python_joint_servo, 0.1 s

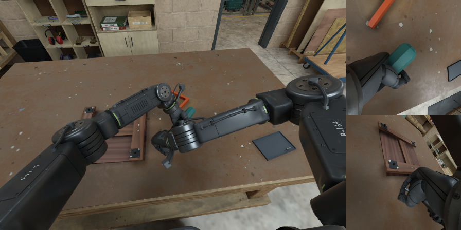R joints 85 32 -112 123 36 -54 69, 409 -1 65, -1 -1 -100, 73 68 -2, 0, tips 15 34 90, 16 45 91, 6 37 56, -9 35 50, -18 34 45. L joints 65 1 -77 51 99 -71 76, 502 -143 70, -65 -69 -32, -44 -1 90, 0, tips 11 -37 97, 18 -23 95, 6 -33 65, -8 -32 64, -19 -31 62. Torso joints 680. Base. Camera 132 -10 587, 65 -8 -76, -12 -99 0
right.servo_j([1.476, 0.555, -1.958, 2.149, 0.635, -0.937, 1.204])
right.gripper.move(0.000)
right.move_thumb(0.015, 0.034, 0.090)
right.move_index(0.016, 0.045, 0.091)
right.move_middle(0.006, 0.037, 0.056)
right.move_ring(-0.009, 0.035, 0.050)
right.move_little(-0.018, 0.034, 0.045)
left.servo_j([1.142, 0.013, -1.345, 0.885, 1.723, -1.237, 1.320])
left.gripper.move(0.000)
left.move_thumb(0.011, -0.037, 0.097)
left.move_index(0.018, -0.023, 0.095)
left.move_middle(0.006, -0.033, 0.065)
left.move_ring(-0.008, -0.032, 0.064)
left.move_little(-0.019, -0.031, 0.062)
torso.move(0.680)
base.move(0.000, 0.000, 0.000)

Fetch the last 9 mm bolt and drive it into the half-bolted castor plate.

right.servo_j([1.488, 0.421, -1.933, 1.991, 0.714, -0.906, 1.178])
right.move_thumb(0.015, 0.036, 0.088)
right.move_index(0.016, 0.043, 0.090)
left.servo_j([1.145, 0.013, -1.349, 0.888, 1.719, -1.238, 1.326])
left.move_thumb(0.020, -0.055, 0.089)
left.move_index(0.022, -0.004, 0.076)
left.move_middle(0.006, -0.034, 0.059)
left.move_ring(-0.009, -0.034, 0.055)
left.move_little(-0.018, -0.033, 0.050)
torso.move(0.681)
